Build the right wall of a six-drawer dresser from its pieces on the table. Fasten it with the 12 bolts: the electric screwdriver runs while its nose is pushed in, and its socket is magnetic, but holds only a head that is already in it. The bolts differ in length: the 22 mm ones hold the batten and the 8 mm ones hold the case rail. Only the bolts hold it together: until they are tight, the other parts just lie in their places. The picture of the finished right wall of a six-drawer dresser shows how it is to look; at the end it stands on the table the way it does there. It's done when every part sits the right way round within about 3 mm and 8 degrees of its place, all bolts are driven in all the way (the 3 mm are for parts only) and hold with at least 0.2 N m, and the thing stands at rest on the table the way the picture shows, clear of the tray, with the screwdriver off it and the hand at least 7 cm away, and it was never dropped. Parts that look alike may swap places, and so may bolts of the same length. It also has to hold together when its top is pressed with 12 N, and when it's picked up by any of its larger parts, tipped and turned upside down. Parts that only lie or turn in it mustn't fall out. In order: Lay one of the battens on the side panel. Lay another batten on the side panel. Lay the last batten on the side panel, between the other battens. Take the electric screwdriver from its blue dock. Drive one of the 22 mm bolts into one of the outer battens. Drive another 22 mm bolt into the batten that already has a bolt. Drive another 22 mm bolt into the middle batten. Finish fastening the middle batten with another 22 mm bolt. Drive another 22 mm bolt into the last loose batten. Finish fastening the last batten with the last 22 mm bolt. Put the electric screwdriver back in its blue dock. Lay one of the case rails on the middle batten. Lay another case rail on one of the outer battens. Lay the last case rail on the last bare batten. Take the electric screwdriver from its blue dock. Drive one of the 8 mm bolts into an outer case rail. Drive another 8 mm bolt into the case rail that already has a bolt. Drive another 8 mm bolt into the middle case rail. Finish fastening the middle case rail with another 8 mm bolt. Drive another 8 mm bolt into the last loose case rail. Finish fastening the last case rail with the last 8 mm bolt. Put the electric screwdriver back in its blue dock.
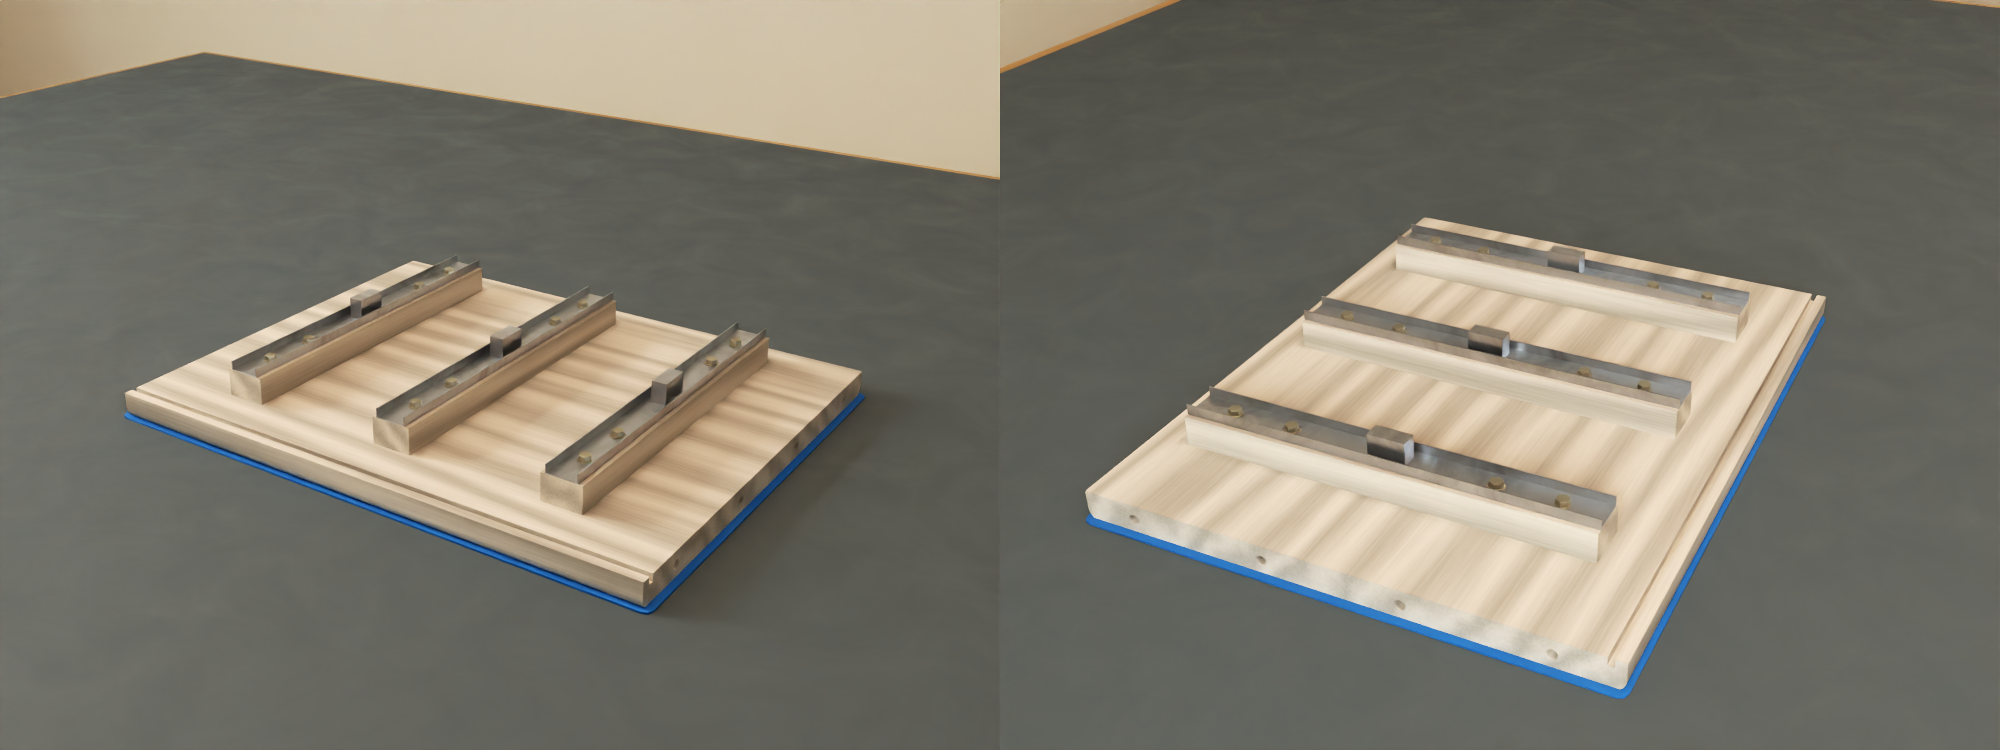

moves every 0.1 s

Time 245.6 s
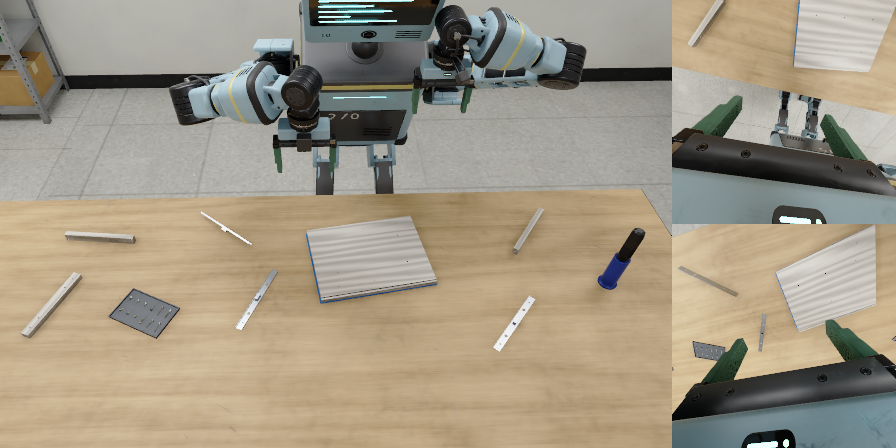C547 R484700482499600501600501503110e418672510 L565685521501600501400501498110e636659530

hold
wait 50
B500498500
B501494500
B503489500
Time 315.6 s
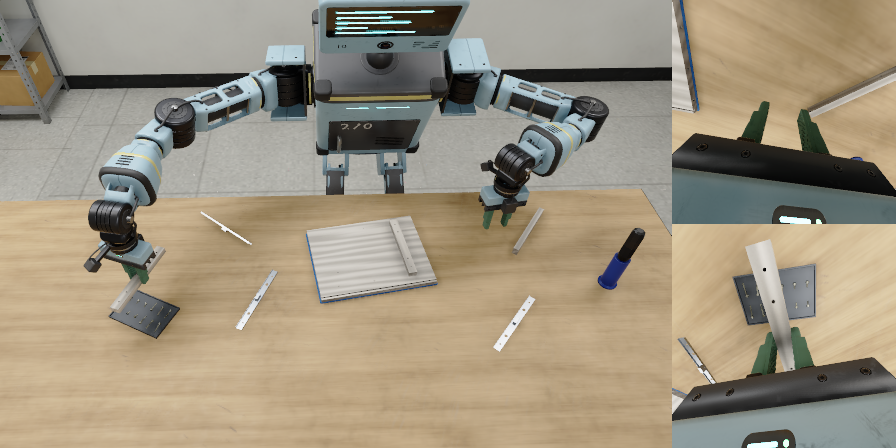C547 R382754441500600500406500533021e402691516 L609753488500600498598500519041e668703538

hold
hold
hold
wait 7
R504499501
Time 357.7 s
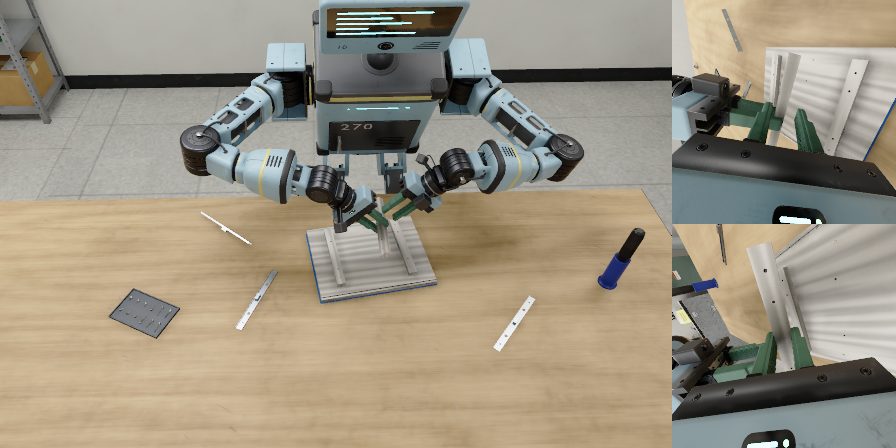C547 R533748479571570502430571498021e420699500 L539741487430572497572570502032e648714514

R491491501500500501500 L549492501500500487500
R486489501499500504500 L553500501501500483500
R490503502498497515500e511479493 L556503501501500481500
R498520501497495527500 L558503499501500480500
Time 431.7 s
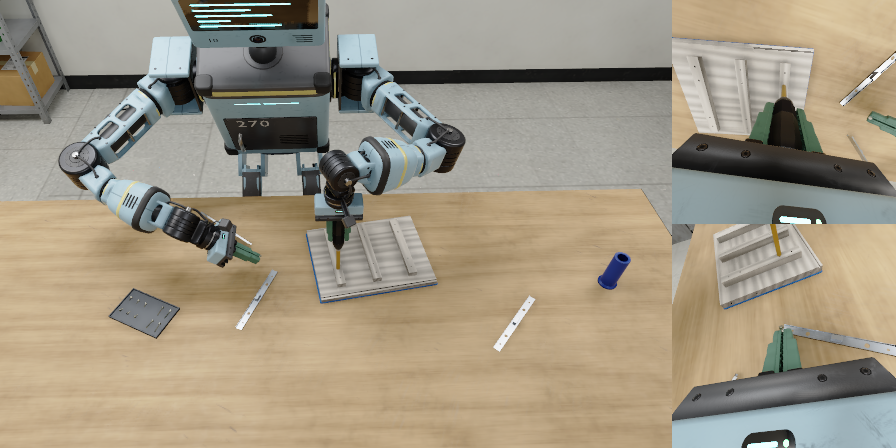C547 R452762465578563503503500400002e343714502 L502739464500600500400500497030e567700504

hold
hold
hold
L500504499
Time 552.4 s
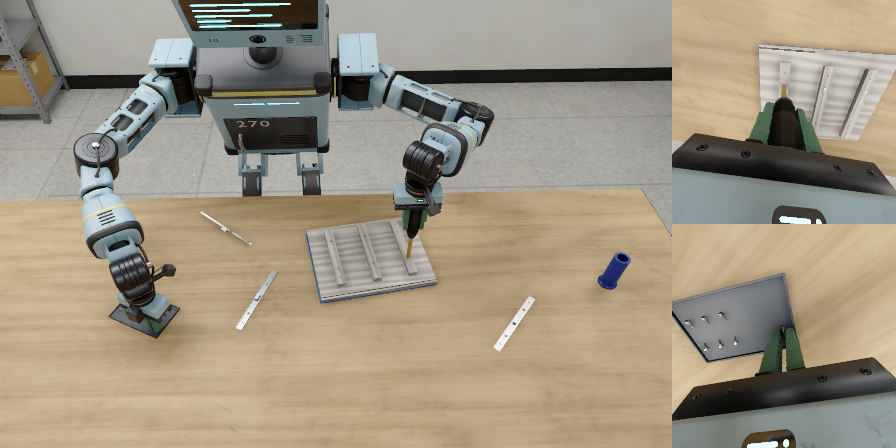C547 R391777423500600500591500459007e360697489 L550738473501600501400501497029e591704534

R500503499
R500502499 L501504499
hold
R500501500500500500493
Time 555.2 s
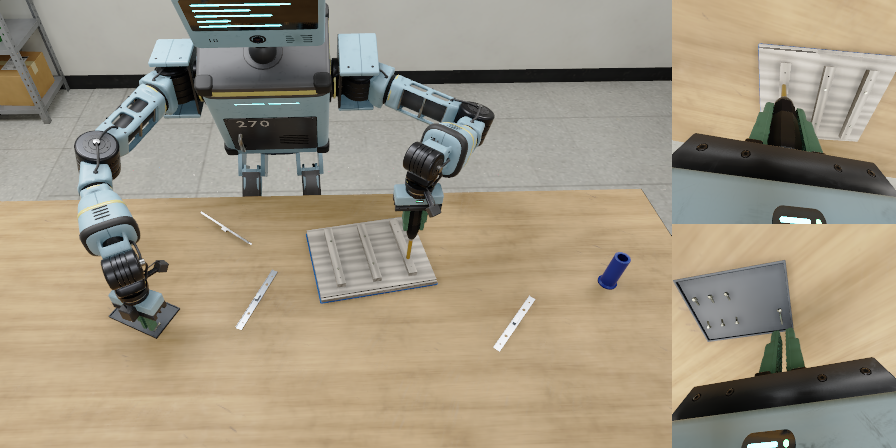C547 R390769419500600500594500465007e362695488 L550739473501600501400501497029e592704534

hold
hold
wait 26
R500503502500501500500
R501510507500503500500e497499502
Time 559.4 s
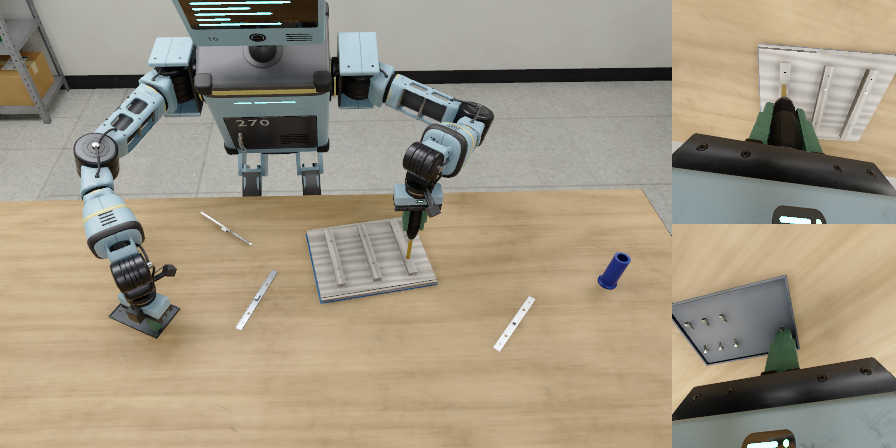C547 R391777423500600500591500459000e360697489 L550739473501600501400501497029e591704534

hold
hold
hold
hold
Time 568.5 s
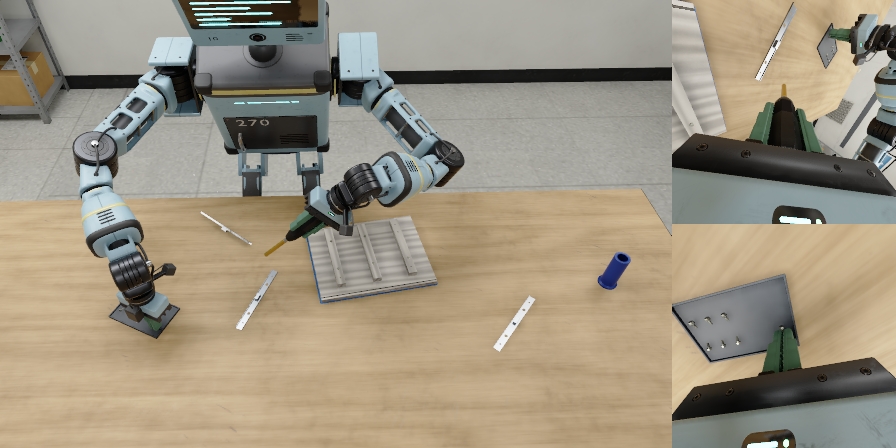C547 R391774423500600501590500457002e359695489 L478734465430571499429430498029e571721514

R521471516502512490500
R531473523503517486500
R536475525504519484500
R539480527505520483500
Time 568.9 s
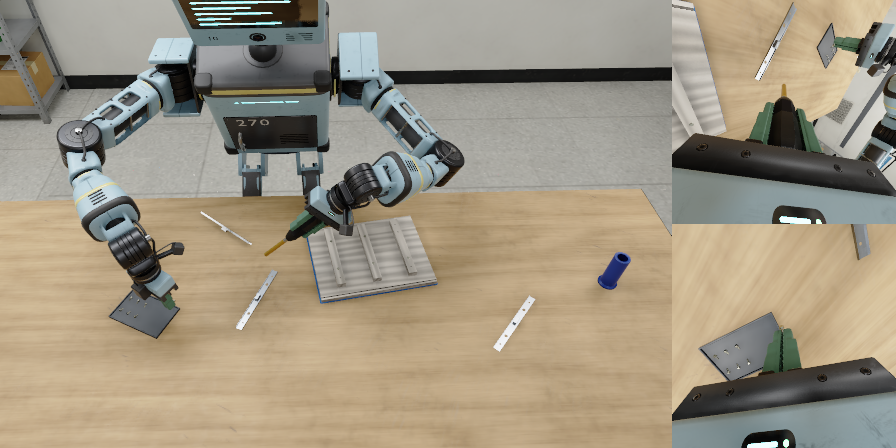C547 R403763432518598502577487437002e351690493 L478734465430571499429430499029e571721514

R540484528507521482500e483498510
R542489530509522481500
R542492532510521481500
R542495534511520481500
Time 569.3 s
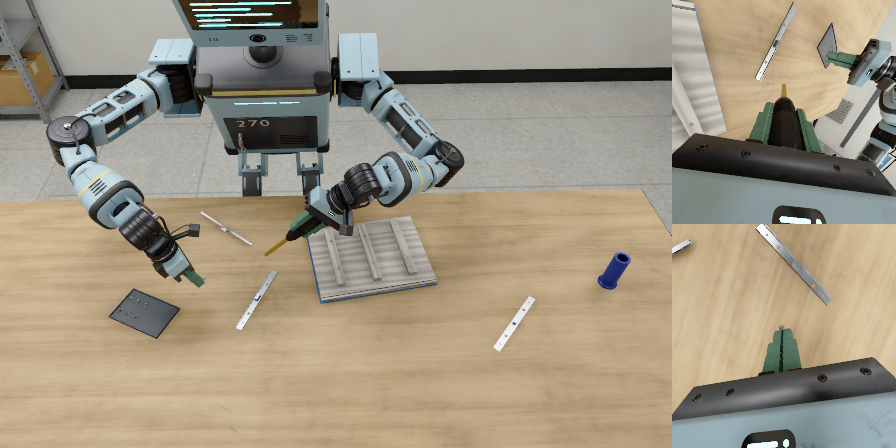C547 R421757444544590503548479415002e344691498 L478734465430571499429430499029e571722514

R542499534513520481500
R542504533514519481500e493514506
R540508529515517482500
R537511526514515484500
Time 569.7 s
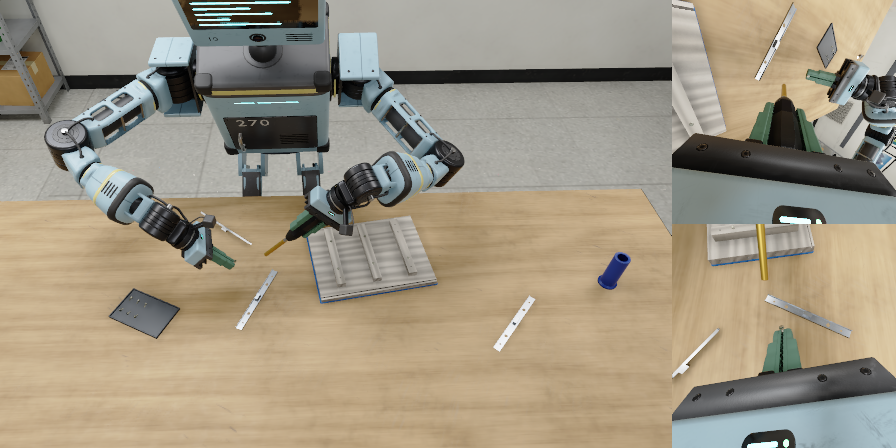C547 R439758458567574504518489402002e341697500 L478734465430571498429430499029e571721514

R533513523512513486500
R527510516508509490500
R520508508504504495500
R512505503502501498500
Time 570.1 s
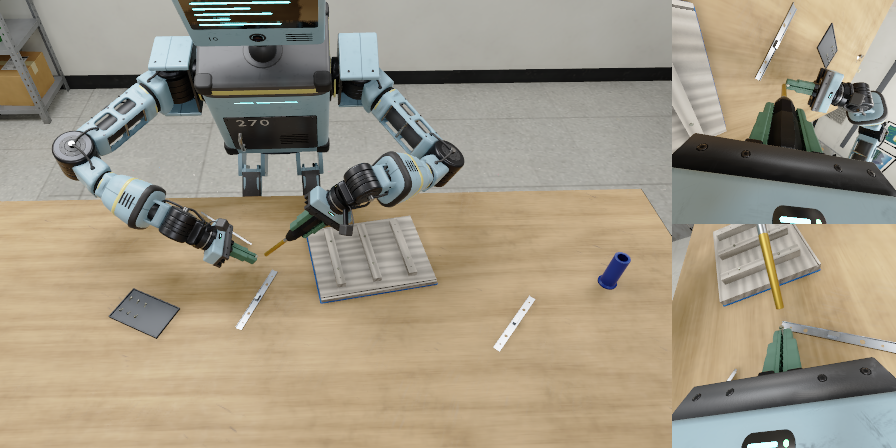C547 R451762465578563503504500400002e343704500 L478734465430571499429430498029e571721514

R505503501
hold
hold
hold
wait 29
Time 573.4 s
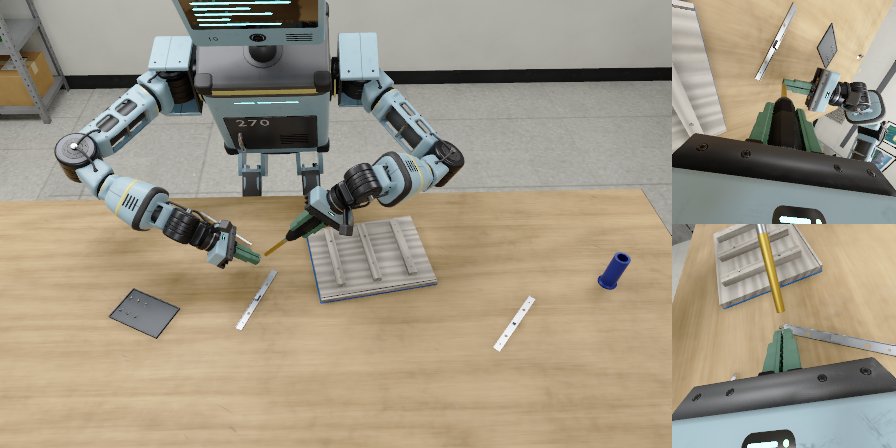C547 R452763465578563503504501400002e344704499 L478734465430571499429430499029e571721514

R502498499
R506495497
R508494497
R506495499
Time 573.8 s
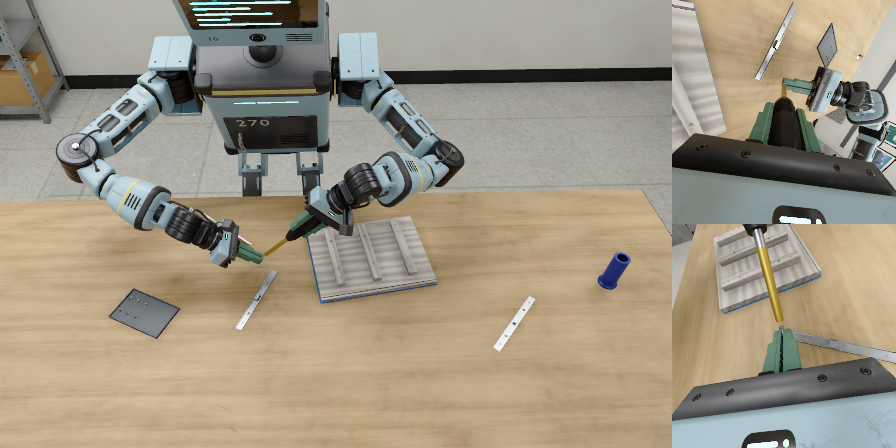C547 R455761464578563503504501400002e345704498 L478734465430571499429430498029e571721514

R503496500
R502496500500501500500
R502497501
R503498501
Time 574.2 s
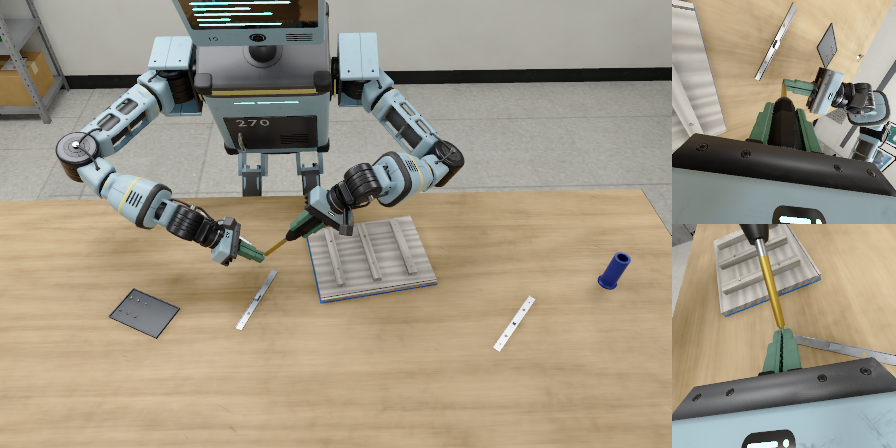C547 R455760464578563503503501400002e346702497 L478734465430571499429430499029e571721514

R503499501
R503499500
hold
R502499501500500501500
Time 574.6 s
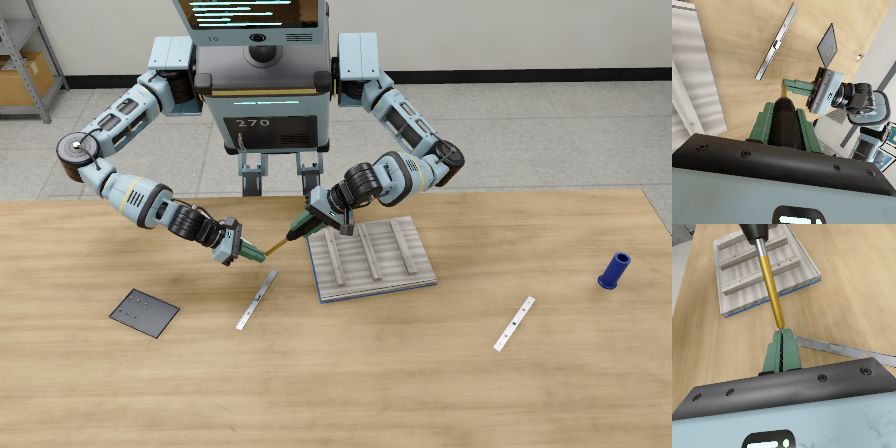C547 R456760464577563503503501400002e346702497 L478733465430571499429430498029e571721514

R502499501500500504500e506488495 L498500500502498500500
R502499501500499507500 L498501500505494500500
R501498500499499510500 L498501500510488501500
R500497500499500511500 L498501500517482502500
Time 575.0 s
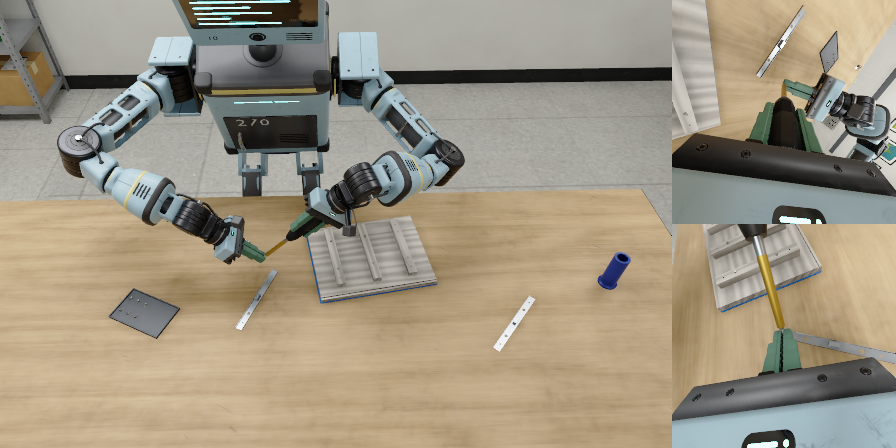C547 R456760464569573502503501400002e350696494 L478734465430572499430431481029e571721514

R500496500500500509500 L498501500522478502500
R501497501500500504500 L498501500524476501500
L497501501525475501500
R502497500 L497501501524475501500
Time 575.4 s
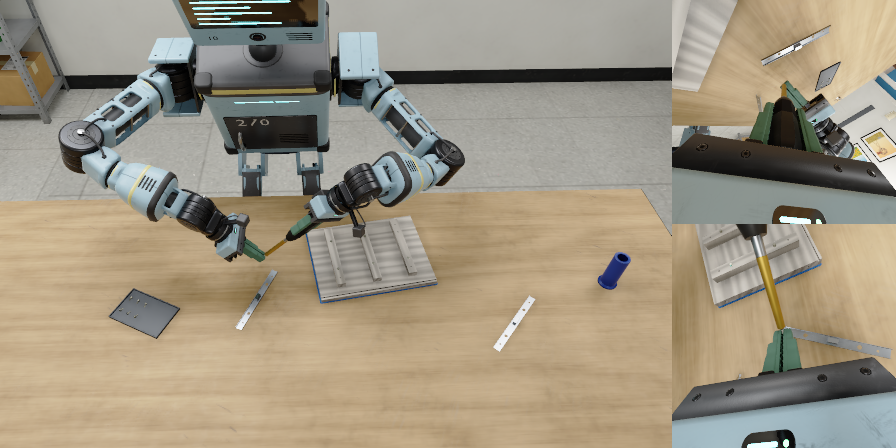C547 R456759464564577502503501400002e352691493 L477734465430571499445446436029e571720514

L497501500524475501500
L498501500525475502500
L499501501524476502500
L498501501521478501500
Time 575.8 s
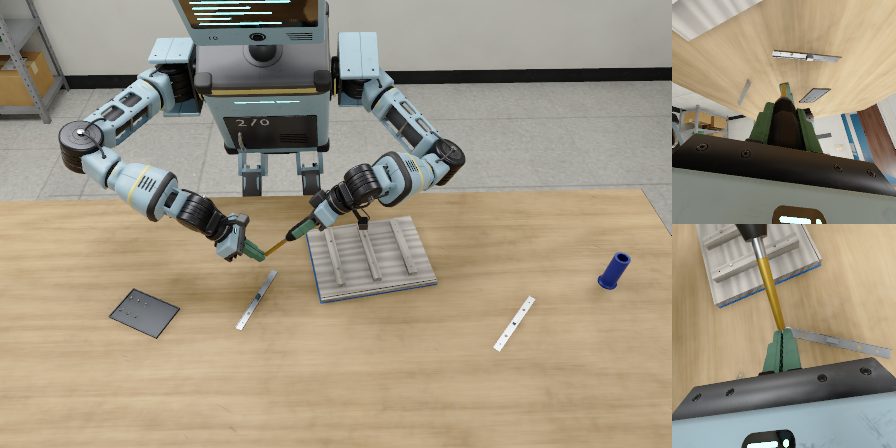C547 R455759464564577502503501400001e352691493 L478734464429571499474473407029e571720514

L498501501516484501500
L498501500508492501500
hold
hold
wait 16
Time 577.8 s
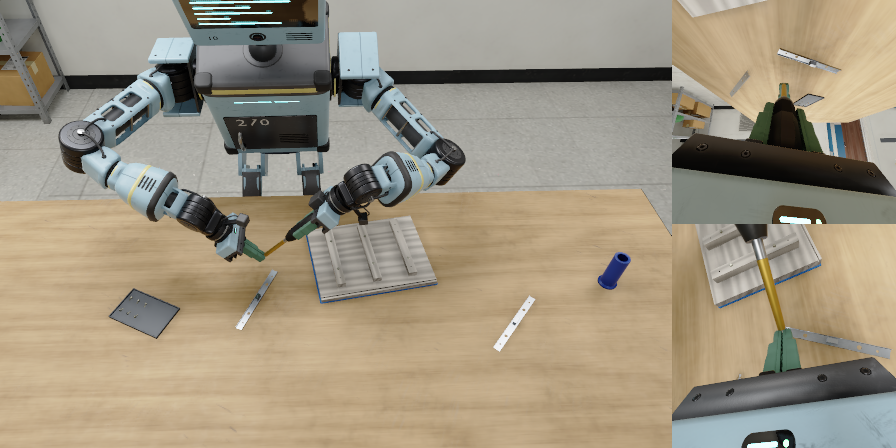C547 R455759464564577502503501400000e352691493 L478734464429571499485483403029e571720514

R502498500500500499514
R502498500500500499508
hold
R500500501
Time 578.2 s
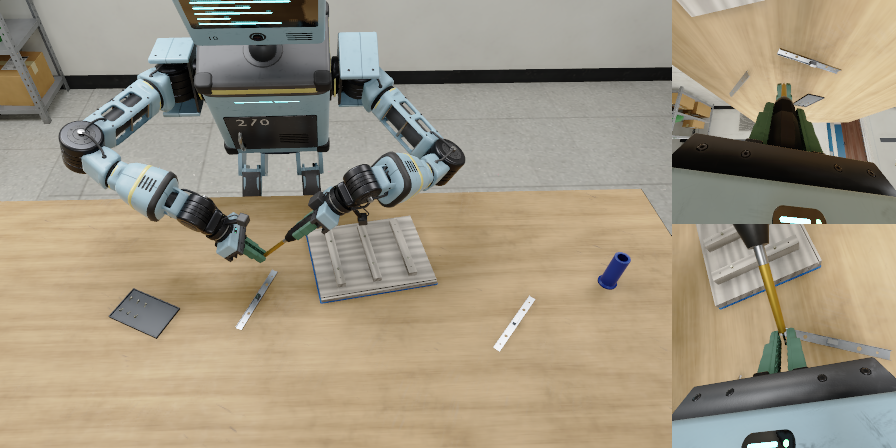C547 R456759464564577502503501400010e353691492 L477734464429571499485483403029e571720514

hold
hold
R498498500
R491492500500500501500
R481486502500500503500 L502498501500500499500
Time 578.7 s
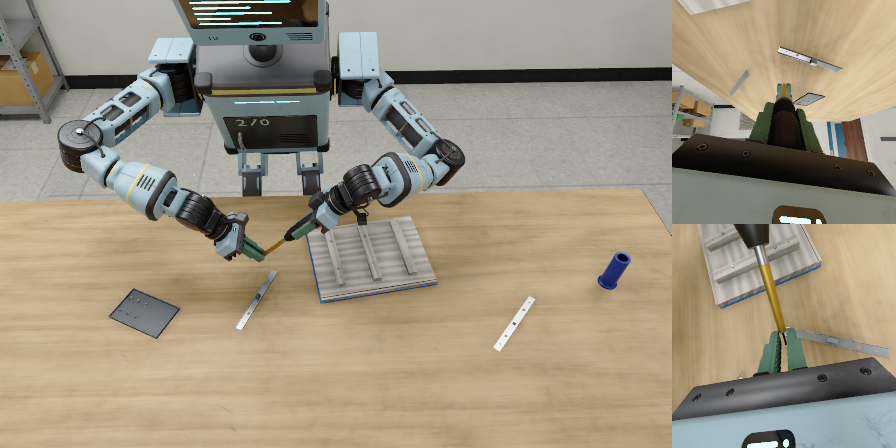C547 R454758464564577502503501400010e351690493 L477734465428569499485483403029e571720514

R465486507500500507500e479480513 L511491502499501497500
R453490512500500512500 L518478505496504496500e510485501
R450491514500500514500 L525469509493509493500
R449488512499500515500 L530461512489514490500
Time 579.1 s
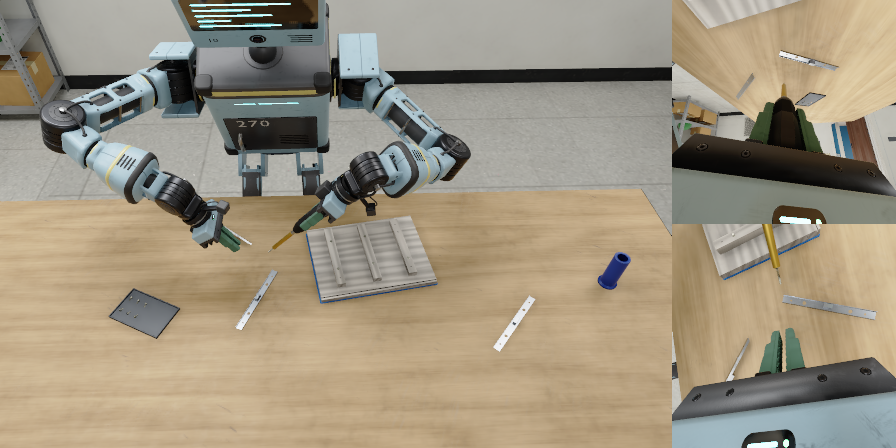C547 R437752468552585501502500400007e342680500 L484725466433574499477478405029e575714514

R447494513500500516500 L533468516489516488500
R448491510500500516500 L536466517488517487500
R448491510500500516500 L540470519488520486500
R448491510500500516500 L544476520488523485500
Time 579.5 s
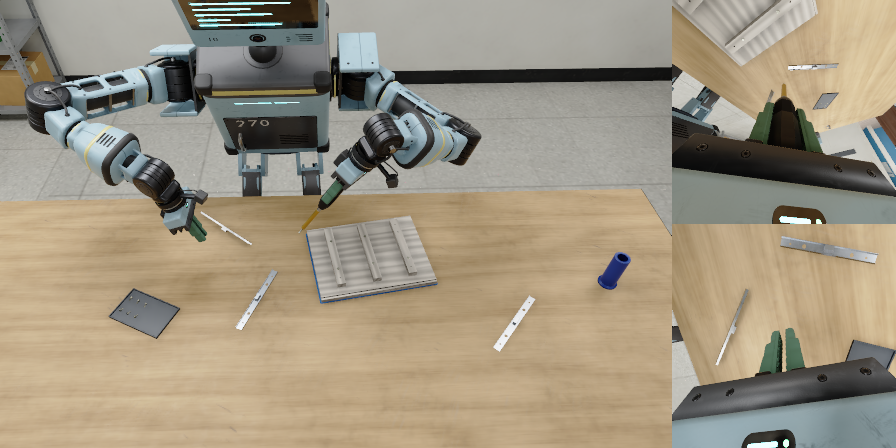C547 R414749473532595501502500400007e332674510 L499712474449586500449470419029e580704517

R448490512500500516500 L550483520488525483500
R451490512500500516500e482500522 L553492519489527482500e519479522
R454491510500500515500 L554503521491528482500e524476532
R459492507500500512500e486506518 L551514524493528483500e524483536
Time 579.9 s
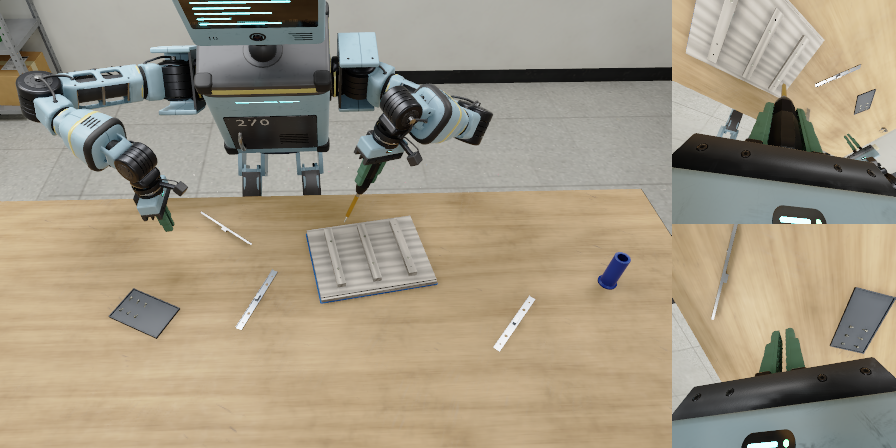C547 R393745477510599500502500400007e324674520 L521708483472596500416476451029e588694526

R468493505500500509500 L547525523495526484500
R478495504501500507500 L542531520497524485500
R489497502 L536530516498521487500
R496499500500500502500 L530527514499517490500
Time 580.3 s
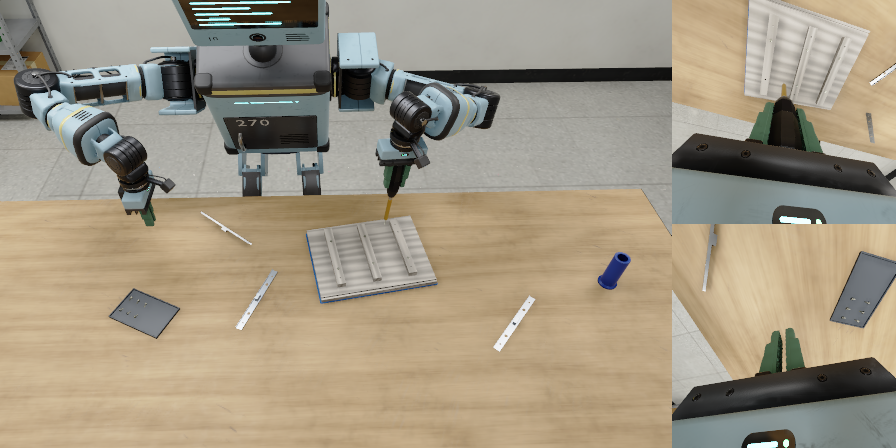C547 R383743479501600500502500400007e321675525 L539721492494600500401494486029e595695541

R500500500 L521521509500511493500
L513515505500507496500
L505508501500503498500
L501502500
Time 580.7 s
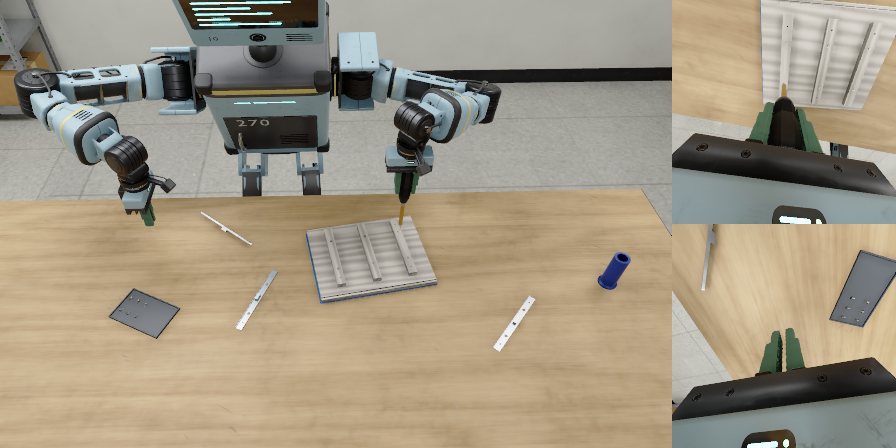C547 R383743479500600500502500400007e321675525 L545728494501600500400501498029e597695547

hold
hold
hold
hold
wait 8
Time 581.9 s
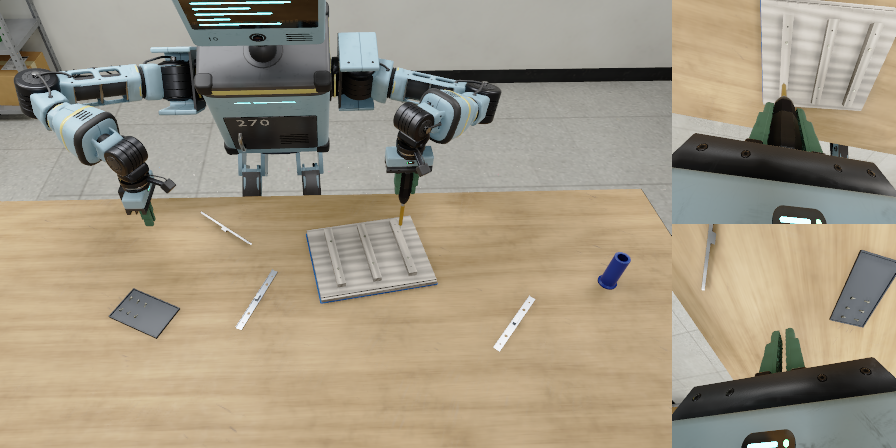C547 R383743479500600500502500400007e321675525 L545728494501600500400501497029e597695547

hold
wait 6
L500502503
L499506507
L499509507
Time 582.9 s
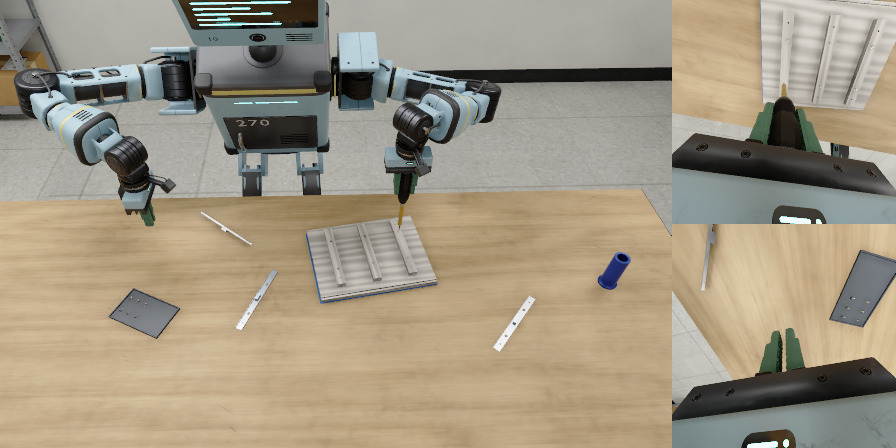C547 R383743479500600500502500400007e321675525 L545730496501600500400501497029e598695548

L499508504
L500506502
L500503501
L500502500
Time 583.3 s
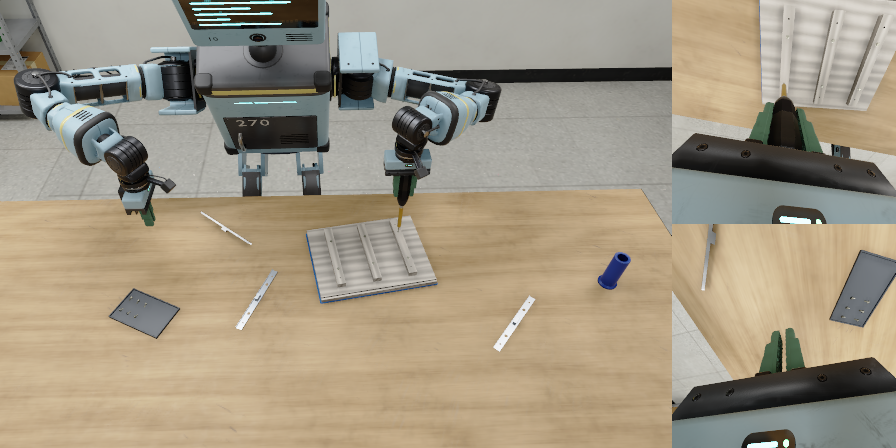C547 R383743479500600500502500400007e321675525 L545732497501600500400501497029e598696550

L499502500
L499502500
hold
L500502500
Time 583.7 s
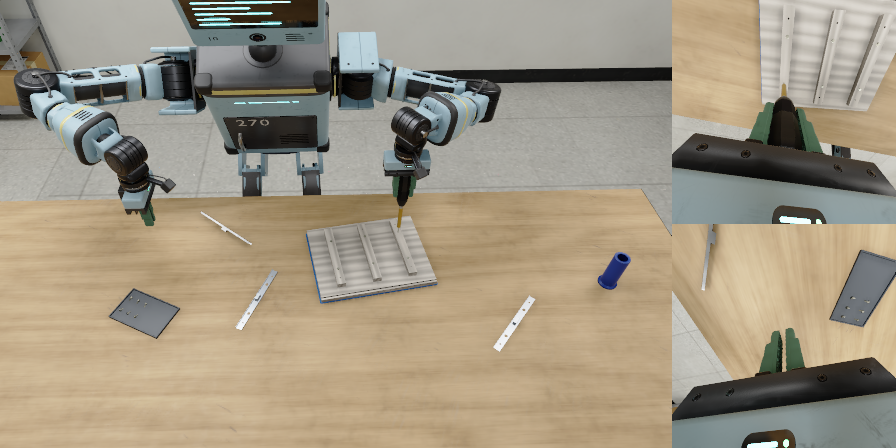C547 R383743479500600500502500400007e321675525 L545733497501600500400501497029e598696550

hold
hold
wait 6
L500503501
L501504501
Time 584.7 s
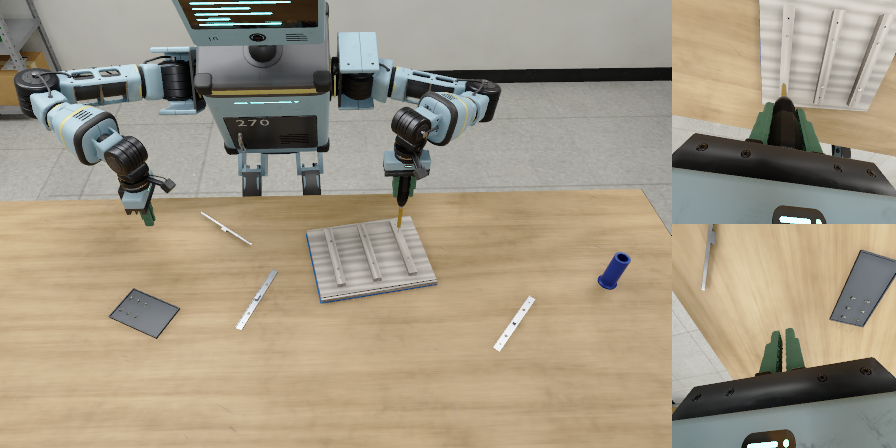C547 R383743479500600500502500400007e321675525 L545733497501600500400501497029e598696550

L501504501
R500500500 L501504501
L500504501
L499503501
